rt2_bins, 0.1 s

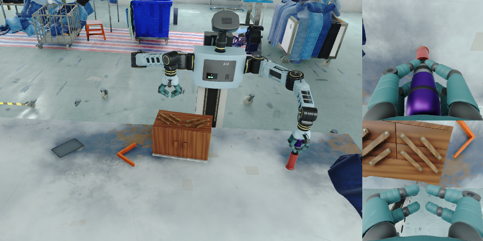R 405 -288 1060, 0 0 -100, 0 -100 0, 9, tips 19 -13 109, 19 13 109, -19 13 109, -19 -13 110. L 589 386 890, -2 0 -100, 0 -100 0, 6, tips 19 11 129, 19 -11 130, -19 -5 128, -19 5 128. Base. Camera 1776 -243 1832, -83 1 -56, -1 100 5

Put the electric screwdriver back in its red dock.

0 128 128 128 128 128 128 234 128 128 128 128 128 128 128 128 128 128 128 128 128 128 127 128 128 128 255 128 128 128 128 128 128 128 128 128 128 128 128 128 128 128
